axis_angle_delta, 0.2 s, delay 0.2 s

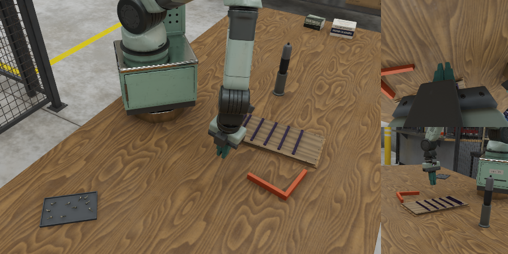R 351 140 65, -17 0 -99, -74 -66 13, 6. Camera 1068 -148 809, -74 19 -65, 24 97 1

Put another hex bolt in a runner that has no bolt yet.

position: -1.9 9.9 -0.8; rotation: 0.89 0.35 0.31 14.3; gripper: 0.0
